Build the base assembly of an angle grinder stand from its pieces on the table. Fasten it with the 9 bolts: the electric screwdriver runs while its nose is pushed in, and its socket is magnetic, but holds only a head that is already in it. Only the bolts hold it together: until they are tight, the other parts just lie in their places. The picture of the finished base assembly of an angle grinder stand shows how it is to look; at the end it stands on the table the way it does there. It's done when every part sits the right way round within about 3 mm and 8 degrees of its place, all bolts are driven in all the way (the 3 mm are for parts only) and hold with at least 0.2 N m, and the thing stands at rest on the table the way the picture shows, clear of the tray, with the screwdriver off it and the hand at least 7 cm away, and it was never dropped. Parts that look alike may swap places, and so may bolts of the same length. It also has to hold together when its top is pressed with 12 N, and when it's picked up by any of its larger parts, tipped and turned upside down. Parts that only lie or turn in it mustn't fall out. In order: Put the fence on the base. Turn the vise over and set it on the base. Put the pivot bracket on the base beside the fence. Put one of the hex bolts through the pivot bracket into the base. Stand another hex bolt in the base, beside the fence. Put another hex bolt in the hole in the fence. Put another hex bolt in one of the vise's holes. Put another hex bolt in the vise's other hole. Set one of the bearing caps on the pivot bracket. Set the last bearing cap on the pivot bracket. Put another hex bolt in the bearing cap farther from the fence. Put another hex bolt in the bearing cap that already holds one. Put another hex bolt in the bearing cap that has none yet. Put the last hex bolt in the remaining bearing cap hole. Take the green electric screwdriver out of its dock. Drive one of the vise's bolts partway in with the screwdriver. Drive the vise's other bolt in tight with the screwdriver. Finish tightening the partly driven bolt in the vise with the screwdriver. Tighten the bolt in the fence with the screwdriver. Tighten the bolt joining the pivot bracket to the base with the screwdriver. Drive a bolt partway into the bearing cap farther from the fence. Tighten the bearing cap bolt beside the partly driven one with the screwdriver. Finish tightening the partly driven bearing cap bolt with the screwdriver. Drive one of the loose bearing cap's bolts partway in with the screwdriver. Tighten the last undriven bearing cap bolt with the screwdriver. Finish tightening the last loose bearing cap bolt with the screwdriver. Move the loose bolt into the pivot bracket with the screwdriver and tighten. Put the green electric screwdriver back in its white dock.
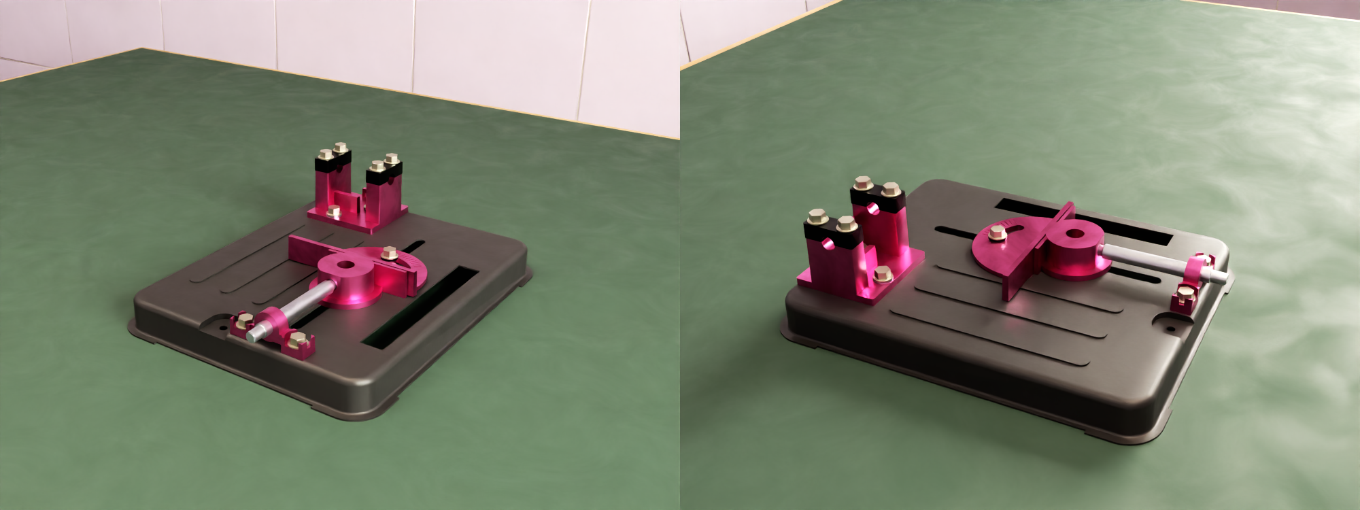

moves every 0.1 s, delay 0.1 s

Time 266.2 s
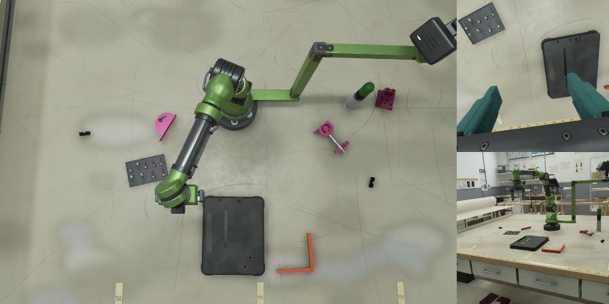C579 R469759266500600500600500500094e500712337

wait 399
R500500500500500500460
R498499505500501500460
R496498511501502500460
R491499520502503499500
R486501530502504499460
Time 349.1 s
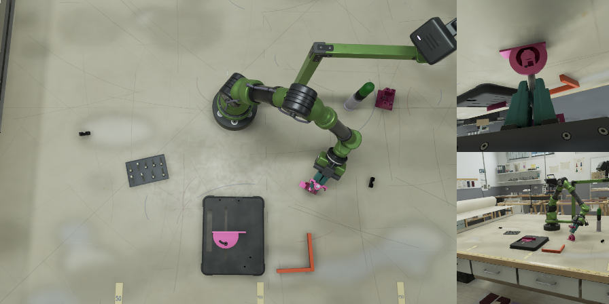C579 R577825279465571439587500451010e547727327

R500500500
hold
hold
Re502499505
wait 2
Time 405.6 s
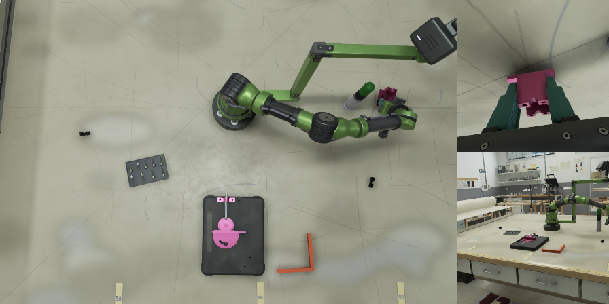C579 R652832360513584552404497529038e570762318

R475482471500521517500
R470485465499525520500e479477490
R467489462498528521500
R466492461498529521500
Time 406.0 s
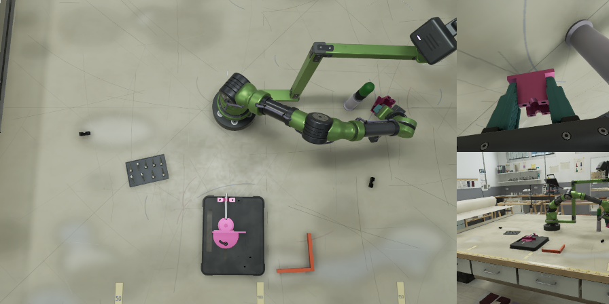C579 R641825348508587548422476557038e562751315

R466493461498529521500
R465493461497528521500
R466495461495529520500
R467496461495529519500
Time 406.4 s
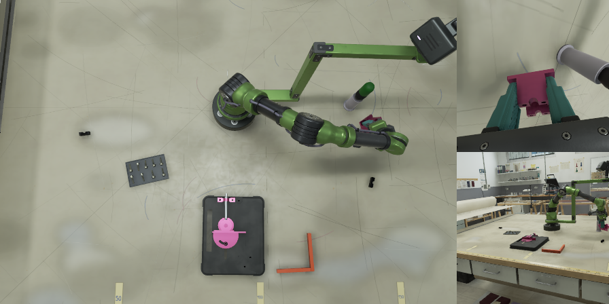C579 R624821328499591542470460587038e552740313

R467496461495530519500
R468496461494530519500
R467497460493529518500
R467497460492529517500
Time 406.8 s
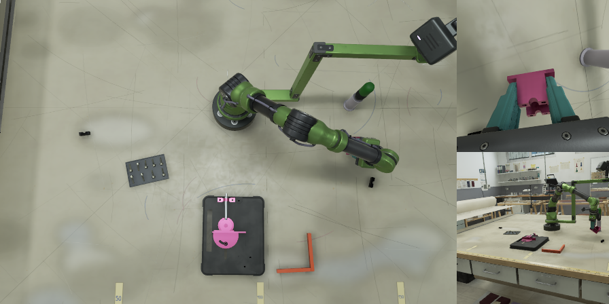C579 R612820313492593537517465592038e548736313

R466497461491530517500
R466497461491530516500
R466498460490530515500
R467498459489530515500
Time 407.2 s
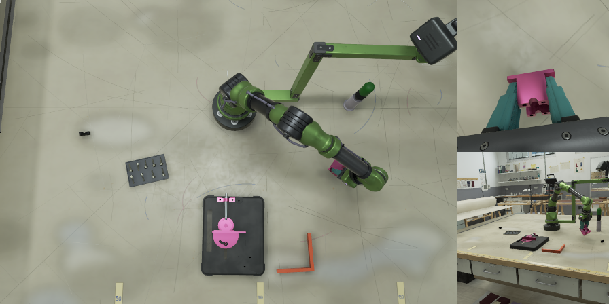C579 R595818294482594529568490573038e543733314

R466497460489530515500
R464497461489530514500
R465498462487529513500
R466499463487529513500
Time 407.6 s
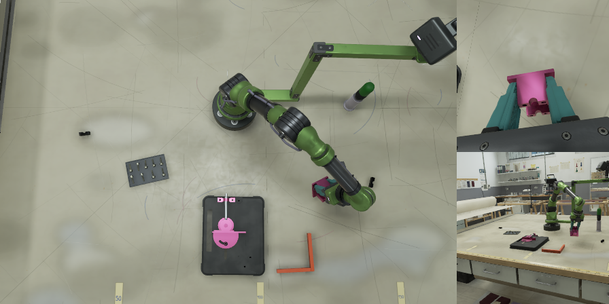C579 R579817276474594523593517534038e542733312

R466499462486530513500
R466500461485530512500
R466502460485529511500
R466502459484529511500
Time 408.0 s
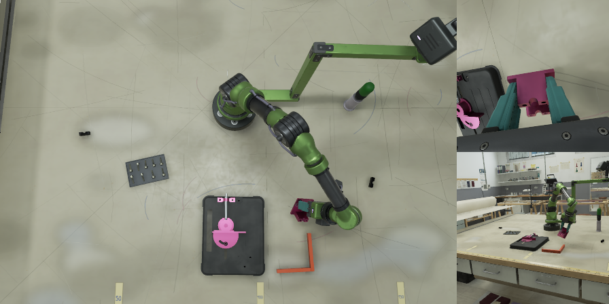C579 R566817261467593518593535490038e542736309

R466502459483529510500
R467501459482529510500
R465501460482529509500
R464502462481529509500
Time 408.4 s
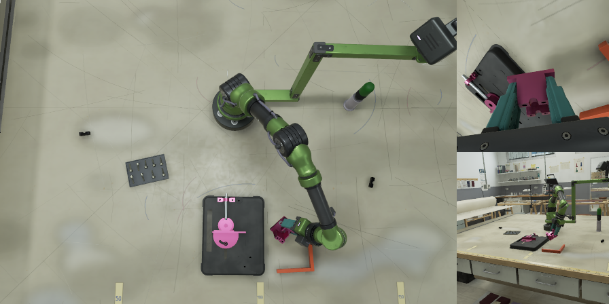C579 R551818243459590512571540442038e543742303

R464503461481528508500
R465504460480527508500
R468506463480526507500
R472508467481524506500
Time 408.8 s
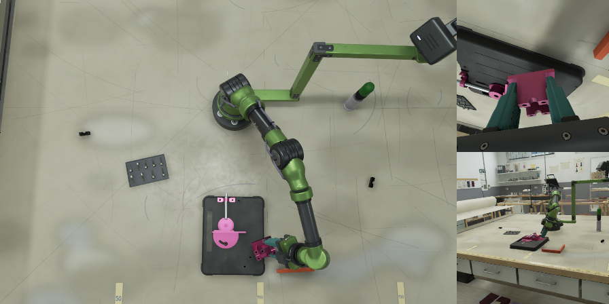C579 R535819226451587506533525409038e541752295

R478511473485520505500
R484513479489514503500
R489511487493508502500
R494509494496504501500
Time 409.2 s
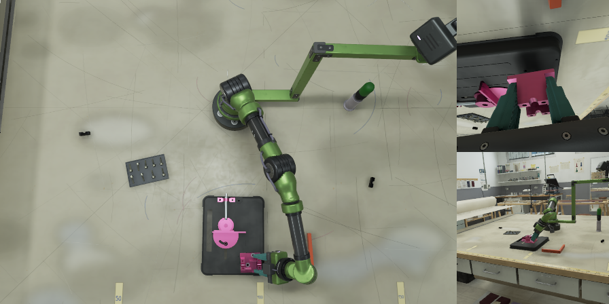C579 R524825213446584502501503400038e537767287

R498505498
hold
hold
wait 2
R500500500
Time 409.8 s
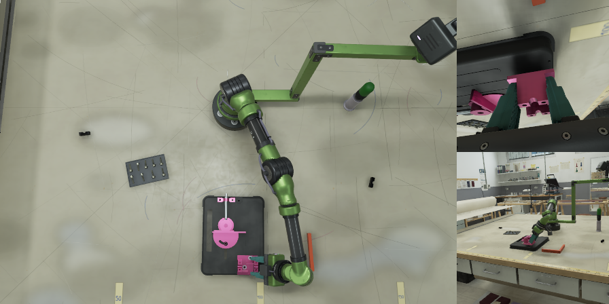C579 R523827212445584501499500400038e537768287

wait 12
R500501500
R500502500500500501500
R500504500
R501506500
R501506500499499500500
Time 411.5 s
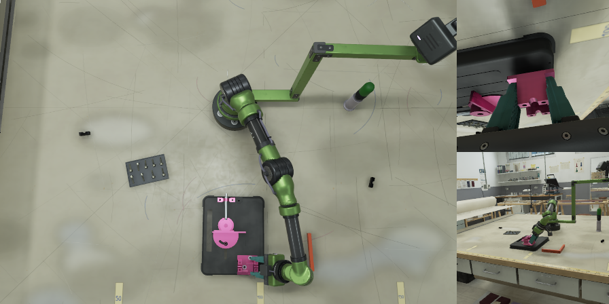C579 R523828212445583501499500400038e537768287

R501505500
R500503500
R500503500
hold
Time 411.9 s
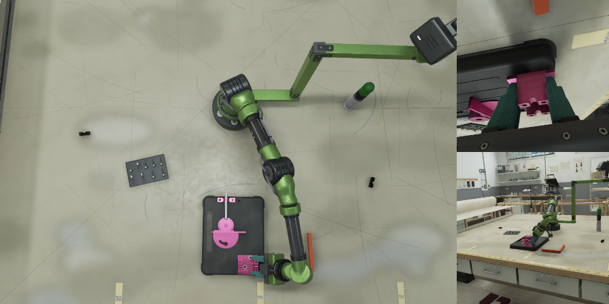C579 R523830212445583500500499400038e538768287

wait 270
R500501500500500500515
R500501500500500500514
hold
hold
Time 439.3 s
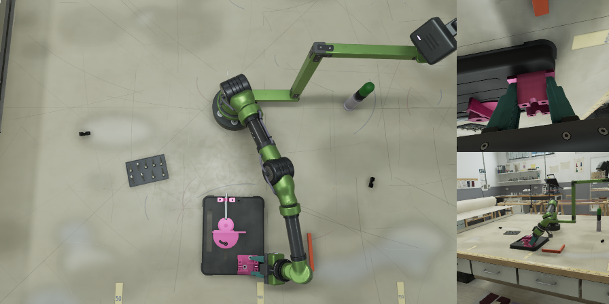C579 R523830212445583500500500400038e538769287

hold
hold
R500498500
R501495500
